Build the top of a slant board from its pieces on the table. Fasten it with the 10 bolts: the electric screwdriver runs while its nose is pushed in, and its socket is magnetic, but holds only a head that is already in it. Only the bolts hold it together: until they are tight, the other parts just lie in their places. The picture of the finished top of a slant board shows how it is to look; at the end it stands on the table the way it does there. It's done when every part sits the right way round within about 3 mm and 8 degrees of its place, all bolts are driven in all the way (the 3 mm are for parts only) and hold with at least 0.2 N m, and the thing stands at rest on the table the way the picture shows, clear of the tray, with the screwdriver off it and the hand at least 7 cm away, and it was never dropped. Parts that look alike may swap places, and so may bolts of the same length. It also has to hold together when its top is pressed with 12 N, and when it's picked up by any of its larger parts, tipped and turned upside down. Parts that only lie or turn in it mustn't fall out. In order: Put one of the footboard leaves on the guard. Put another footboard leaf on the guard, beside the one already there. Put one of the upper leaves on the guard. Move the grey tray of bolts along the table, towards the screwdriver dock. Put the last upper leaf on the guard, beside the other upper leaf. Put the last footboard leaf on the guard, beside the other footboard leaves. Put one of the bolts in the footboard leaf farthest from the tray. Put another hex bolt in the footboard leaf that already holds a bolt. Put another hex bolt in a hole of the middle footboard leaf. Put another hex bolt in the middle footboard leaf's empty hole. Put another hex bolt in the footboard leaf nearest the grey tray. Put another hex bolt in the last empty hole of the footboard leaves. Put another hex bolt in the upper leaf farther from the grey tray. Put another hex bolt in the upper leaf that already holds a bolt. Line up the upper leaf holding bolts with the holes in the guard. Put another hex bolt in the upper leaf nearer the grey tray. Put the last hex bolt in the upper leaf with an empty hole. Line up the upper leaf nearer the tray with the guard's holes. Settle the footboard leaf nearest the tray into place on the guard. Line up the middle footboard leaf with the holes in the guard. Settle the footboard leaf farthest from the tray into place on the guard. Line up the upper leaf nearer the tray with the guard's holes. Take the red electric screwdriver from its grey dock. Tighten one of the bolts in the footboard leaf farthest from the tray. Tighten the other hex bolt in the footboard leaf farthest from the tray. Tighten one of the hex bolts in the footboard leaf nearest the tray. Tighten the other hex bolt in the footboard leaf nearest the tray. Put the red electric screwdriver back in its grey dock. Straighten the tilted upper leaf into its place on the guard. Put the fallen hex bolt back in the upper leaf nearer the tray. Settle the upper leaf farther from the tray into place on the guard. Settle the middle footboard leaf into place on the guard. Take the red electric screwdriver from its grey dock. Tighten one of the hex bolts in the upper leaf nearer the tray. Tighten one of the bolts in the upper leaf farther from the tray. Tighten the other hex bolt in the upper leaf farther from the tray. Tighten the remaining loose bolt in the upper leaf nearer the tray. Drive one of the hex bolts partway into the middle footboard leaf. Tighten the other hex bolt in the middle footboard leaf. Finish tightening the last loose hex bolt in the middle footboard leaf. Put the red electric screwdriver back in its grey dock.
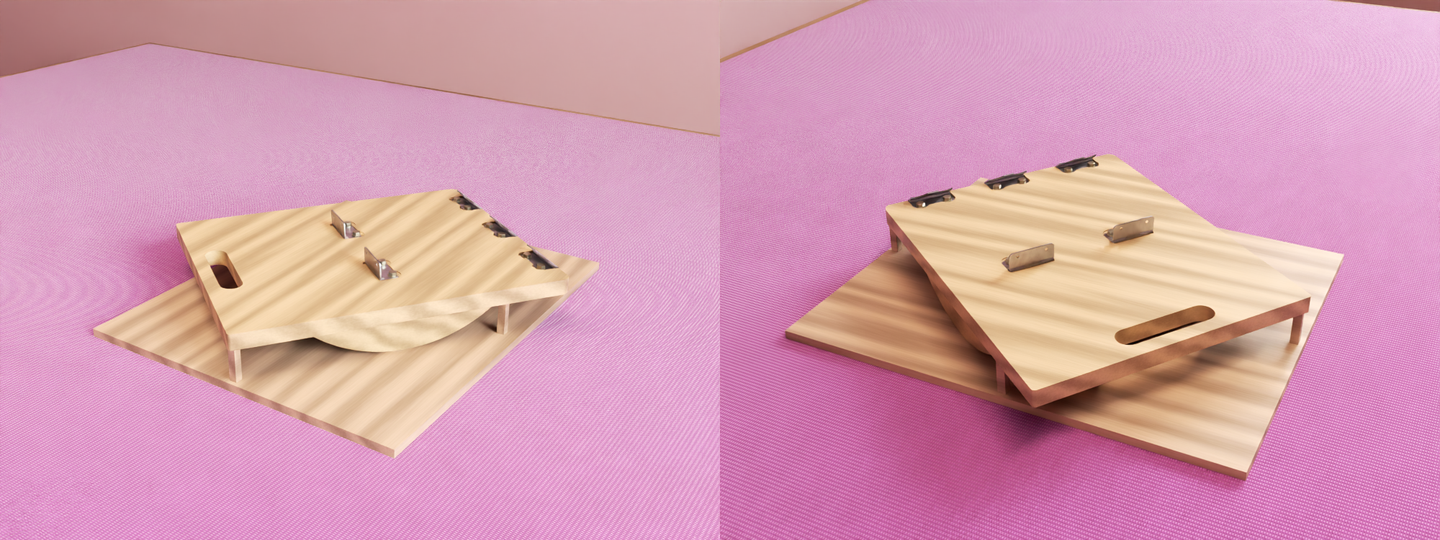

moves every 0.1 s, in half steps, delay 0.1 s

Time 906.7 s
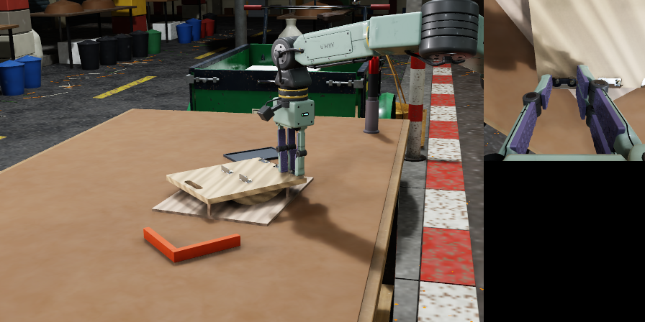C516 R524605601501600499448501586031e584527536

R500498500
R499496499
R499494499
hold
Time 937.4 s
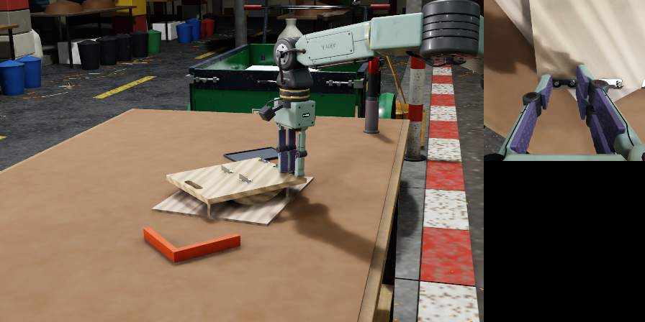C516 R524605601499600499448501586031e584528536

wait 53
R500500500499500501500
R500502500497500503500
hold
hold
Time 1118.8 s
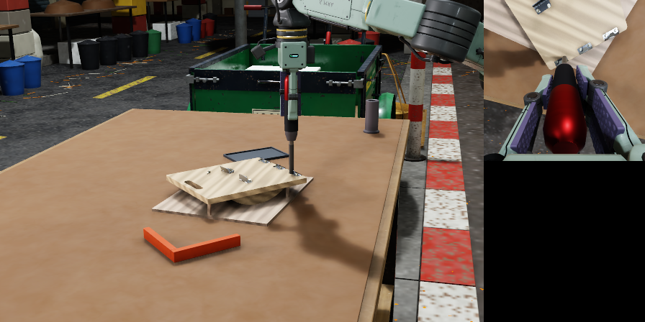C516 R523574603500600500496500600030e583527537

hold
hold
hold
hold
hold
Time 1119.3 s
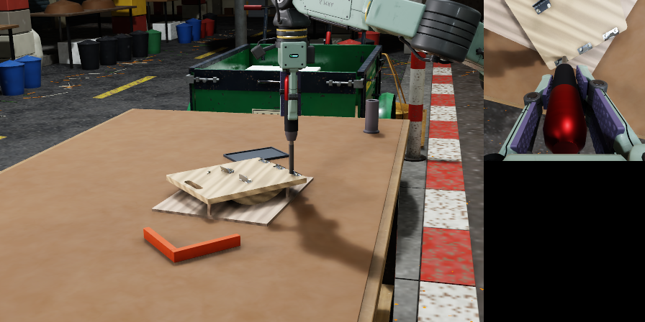C516 R523574603500600500496500600030e583527537

hold
hold
hold
hold
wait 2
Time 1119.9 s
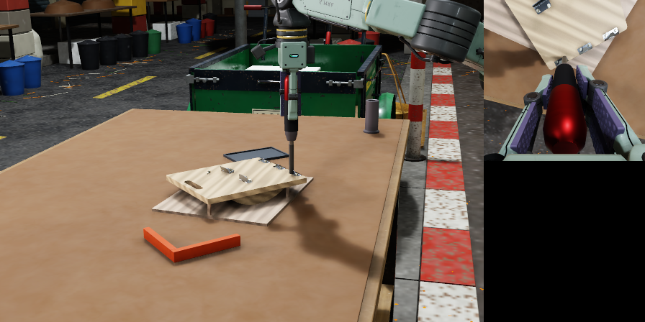C516 R523574603500600500496500600030e583527537

hold
hold
hold
hold
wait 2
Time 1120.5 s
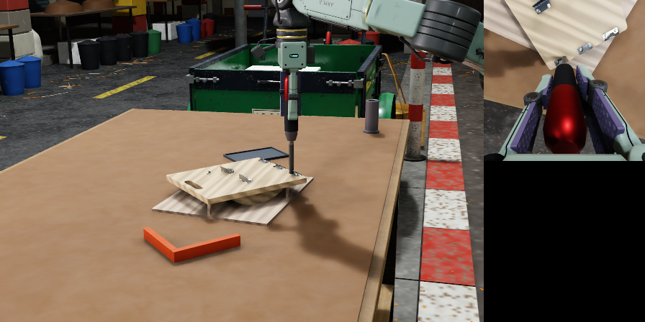C516 R523574603500600500496500600030e583527537

hold
hold
hold
hold
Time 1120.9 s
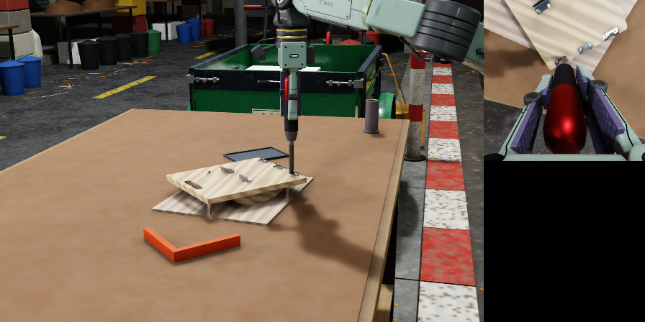C516 R523574603500600500496500600030e583527537

hold
hold
hold
hold
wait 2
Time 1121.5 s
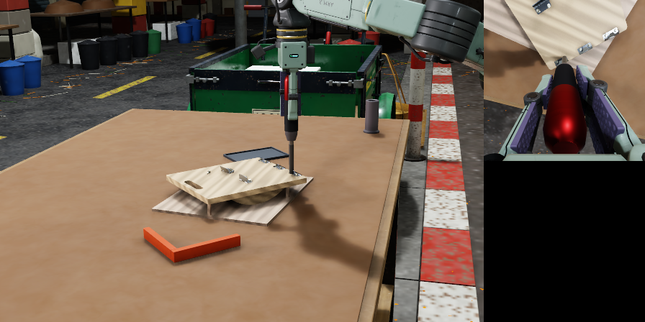C516 R523574603500600500496500600030e583527537

hold
hold
hold
hold
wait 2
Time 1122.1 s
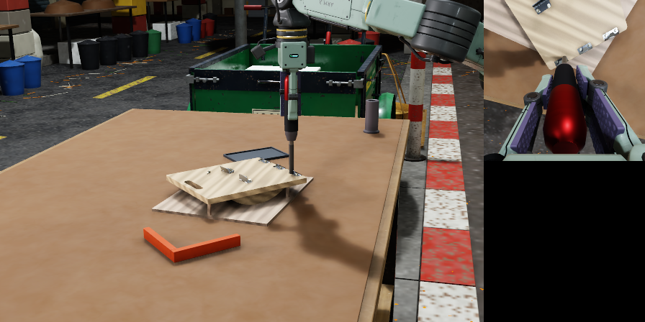C516 R523574603500600500496500600030e583527537

hold
hold
hold
hold
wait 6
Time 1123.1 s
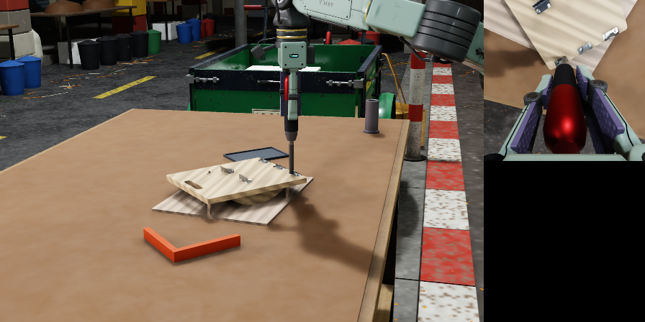C516 R523574603500600500496500600030e583527537

hold
hold
hold
hold
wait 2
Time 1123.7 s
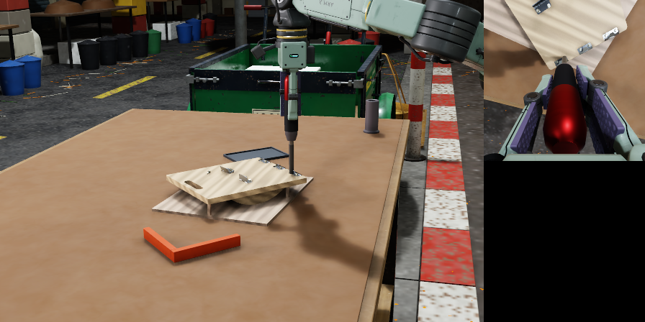C516 R523574603500600500496500600030e583527537

hold
hold
hold
hold
hold
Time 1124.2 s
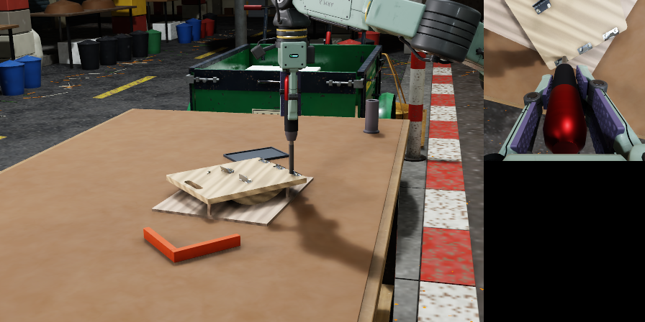C516 R523574603500600500496500600030e583527537

hold
hold
hold
hold
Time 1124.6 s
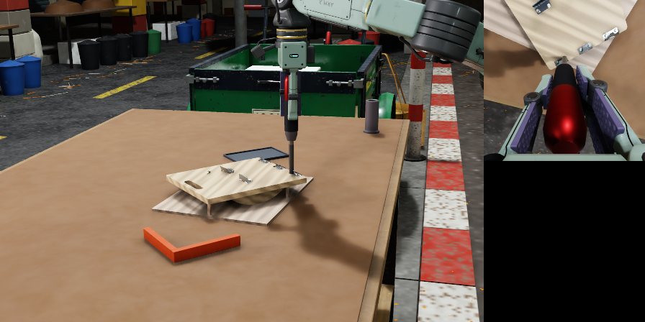C516 R523574603500600500496500600030e583527537

hold
R497508500501500496500
R492502497504500493500
R483498491507502487500
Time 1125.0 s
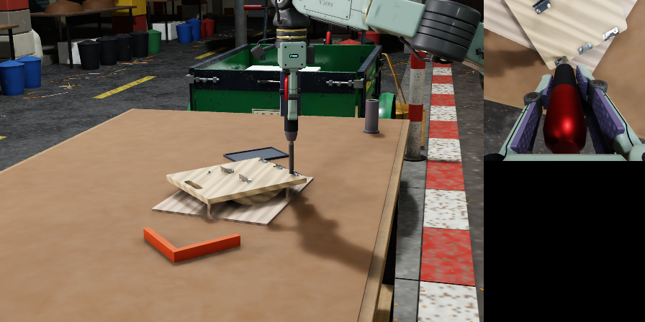C516 R522574603501600500496500600030e582528537

R476498487512502480500
R472504483514500478500
R471508484514500478500e476514518
R473510484513500479500
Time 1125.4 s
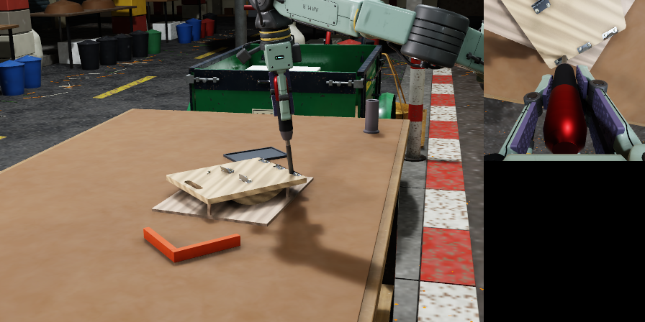C516 R518573600514599508496493600030e578531540

R473510487512500480500
R476512487510500482500
R482510490509500486500
R490506493506500492500
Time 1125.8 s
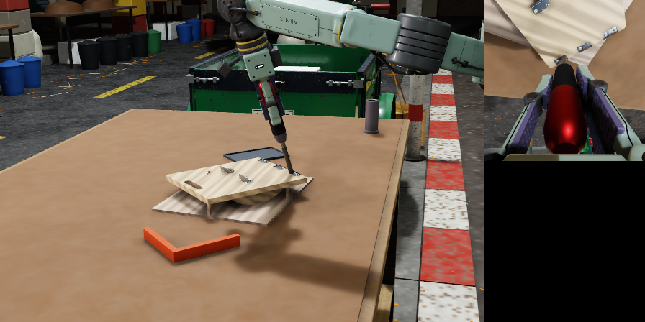C516 R512575597529594516494484599030e573534545

hold
R500500500
R500496500
R499492501
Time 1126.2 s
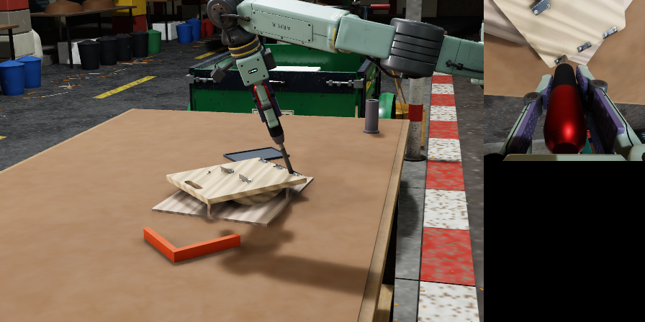C516 R511575596532593519494482598030e571535546

R501486501499500501500
R510478507494500508500
R520470512490500518500
R528468517487500524500
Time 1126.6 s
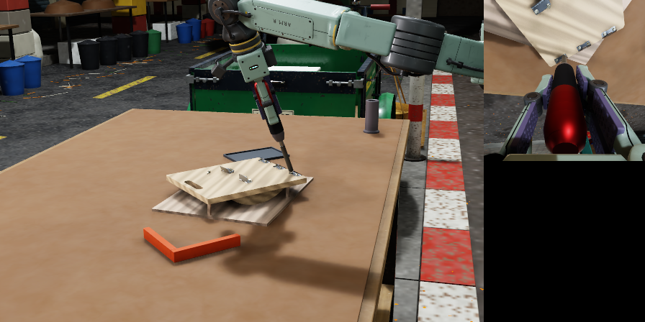C516 R512573596530594517494484598030e572533546

R532470519484500527500
R537484512486500522500
R540498501487500521500
R537508492490500518500
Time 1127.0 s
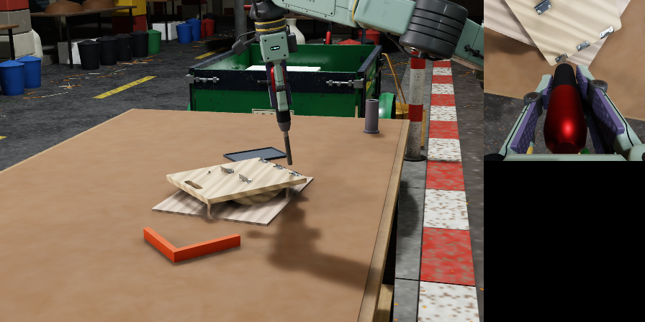C516 R518568600512599506496494600030e580526541

R534510492491500517500
R523508497
R508502500497500503500
hold
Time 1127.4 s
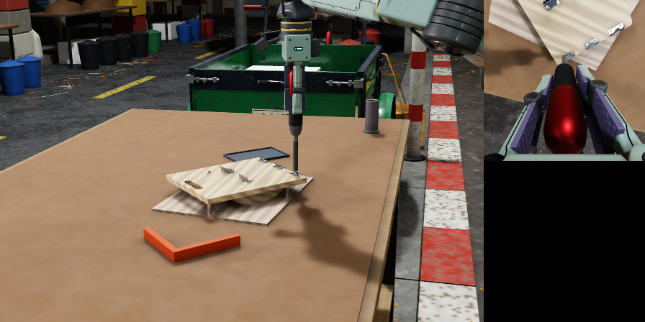C516 R525570599500600500497500600030e588524535

hold
hold
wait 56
R501502499
R503504500
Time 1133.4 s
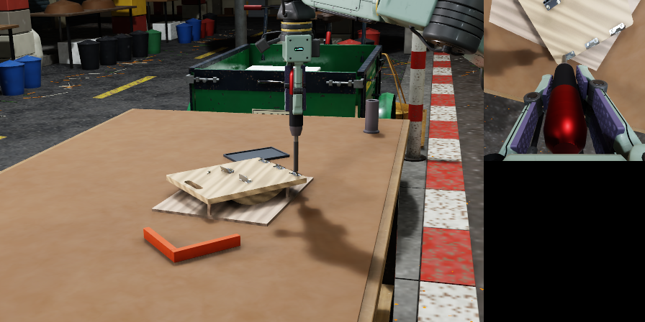C516 R525570599500600499497501600030e587523535

R501504501
R501504501
hold
R503502500
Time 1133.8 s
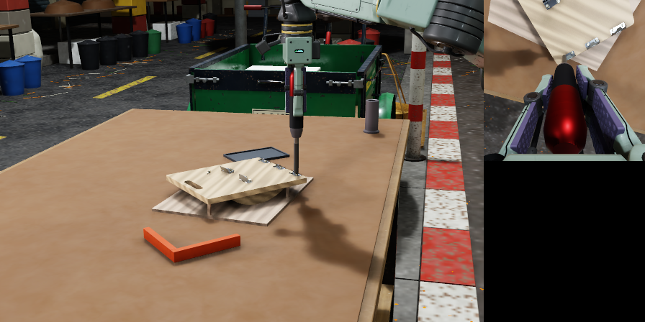C516 R525571599500600499497501600030e587524535

hold
R500502500
R500502500
hold
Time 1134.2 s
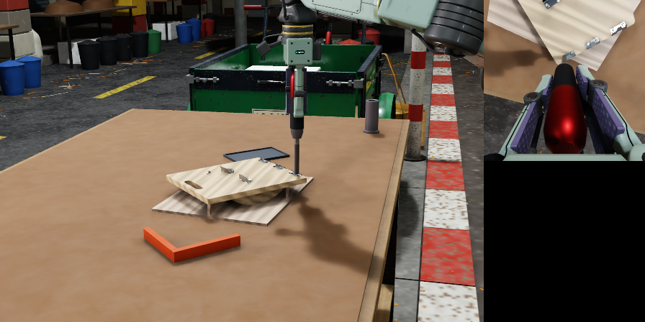C516 R525572599500600499497501600030e588524535

hold
hold
hold
hold
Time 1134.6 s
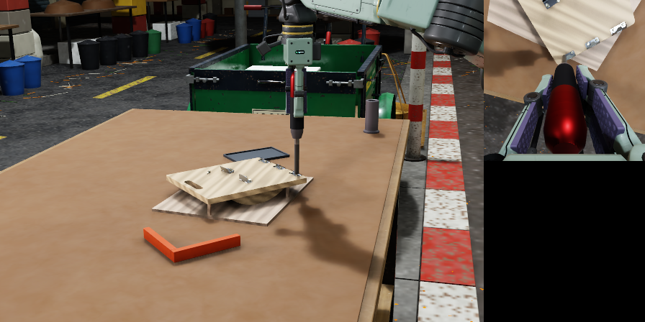C516 R526572599500600499497501600030e588524535

hold
hold
hold
hold
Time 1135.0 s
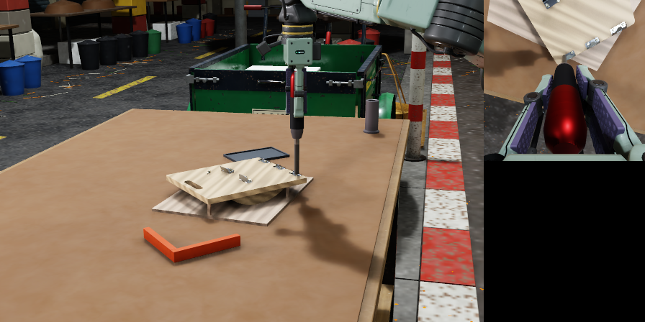C516 R526572599500600499497501600030e588524535

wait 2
R500504500
hold
R499506501
R499508501
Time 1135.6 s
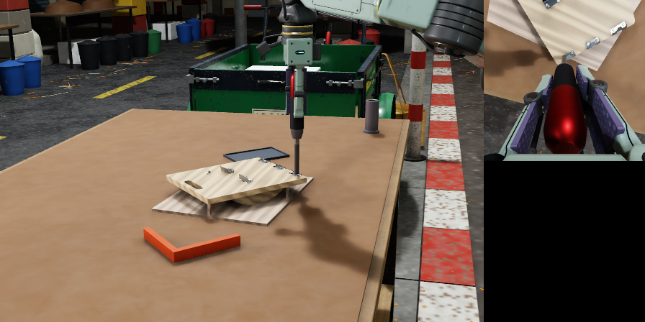C516 R526572599500600499497501600030e588524535

R499508501
R500510500
R500510500
hold
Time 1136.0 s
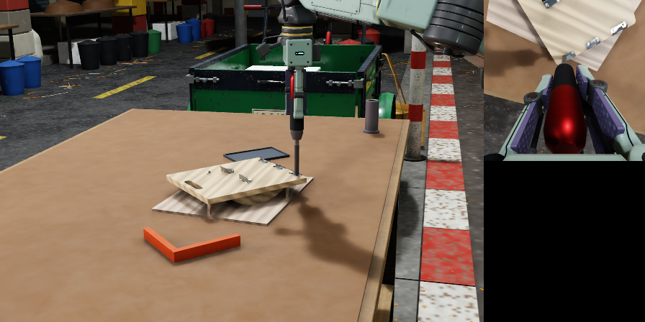C516 R525573599500600499497501600030e587524535

hold
hold
hold
hold
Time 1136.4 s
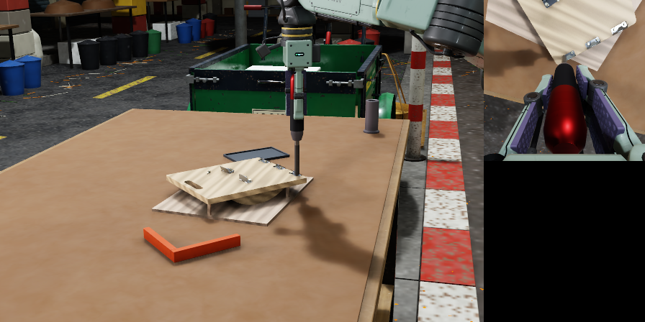C516 R526573599501600499497501600030e587525535

hold
hold
hold
hold
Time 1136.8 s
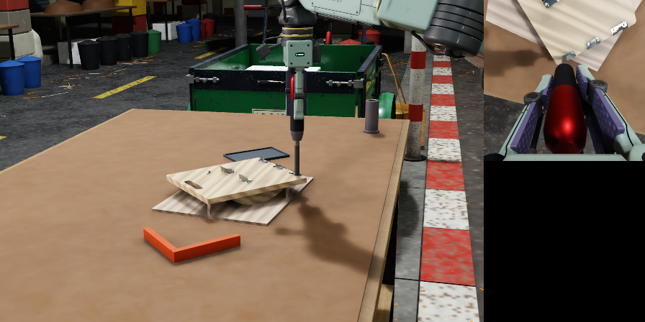C516 R526573599500600499497501600030e587524535

hold
R500506500
R500508500
R500510500
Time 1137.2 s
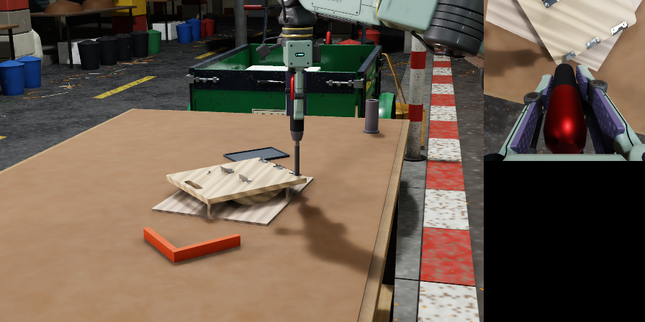C516 R526573599500600499497501600030e587525535

hold
R499510499
R499510499
R500512500
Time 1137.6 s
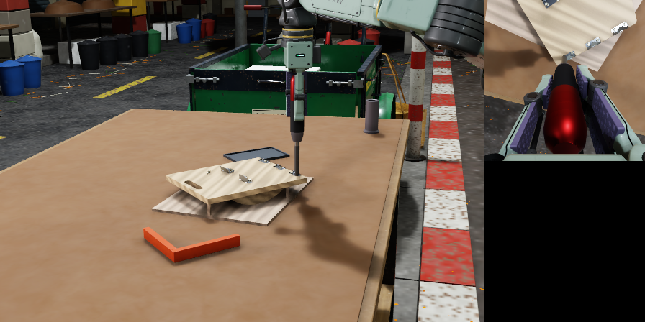C516 R526574599500600500497500600030e587525535

hold
hold
R500512500
R499512501501500499500
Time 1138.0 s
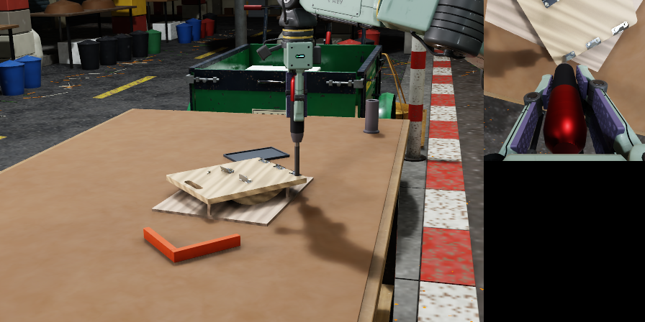C516 R526574599500600499497501600030e587525535

R499512501
hold
R500512500
hold
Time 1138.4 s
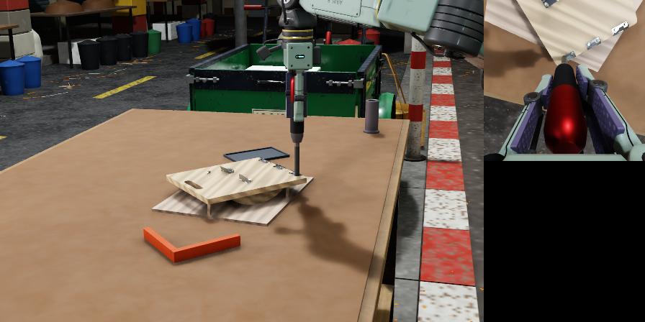C516 R526574599500600499497501600030e587525535

hold
hold
hold
hold
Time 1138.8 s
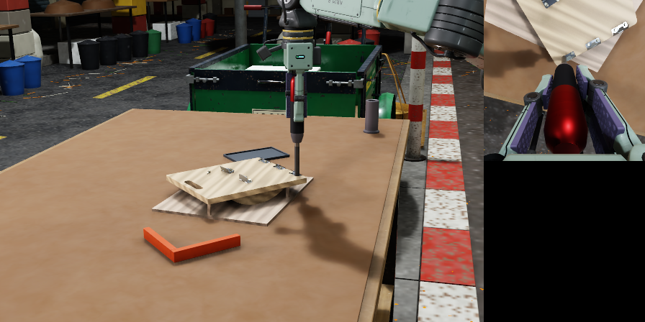C516 R526574599500600500497500600029e587525534

hold
hold
hold
hold
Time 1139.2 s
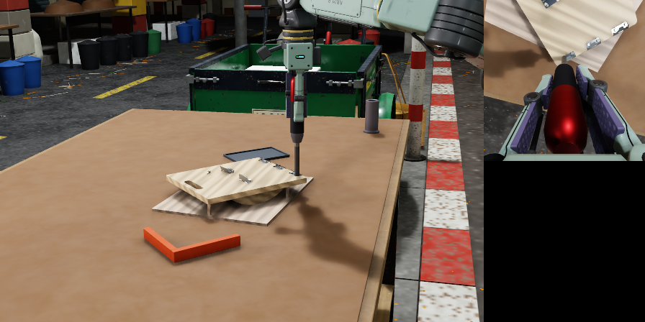C516 R526574599500600500497500600029e587525534

hold
hold
hold
hold
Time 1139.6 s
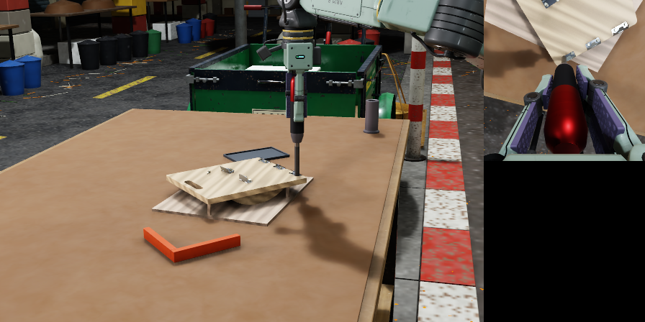C516 R526574599500600500497500600029e587525534

hold
hold
hold
hold
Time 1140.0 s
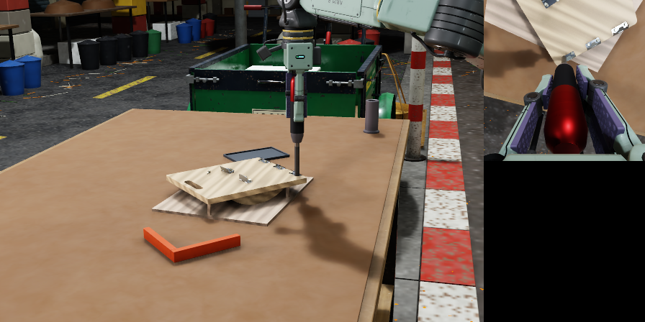C516 R526574599500600500497500600029e587525534

hold
hold
hold
hold
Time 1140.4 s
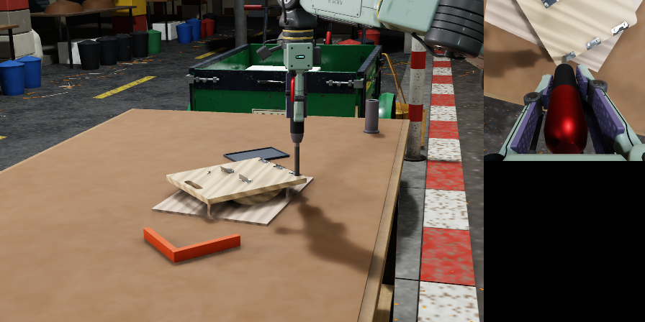C516 R526574599500600500497500600029e587525534

hold
hold
hold
hold
hold
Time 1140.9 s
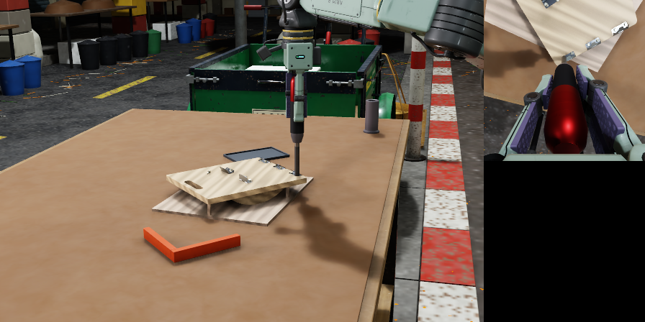C516 R526574599500600500497500600029e587525534

hold
hold
hold
hold
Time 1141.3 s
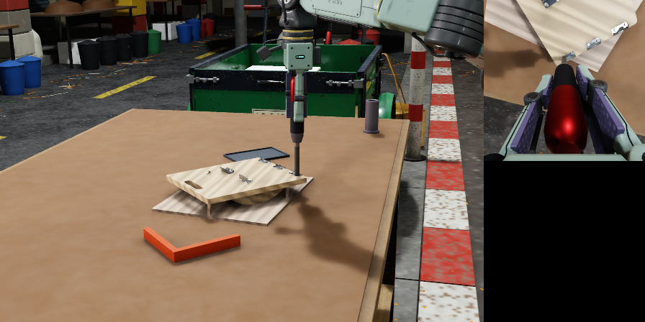C516 R526574599500600500497500600029e587525534

hold
hold
hold
hold
hold
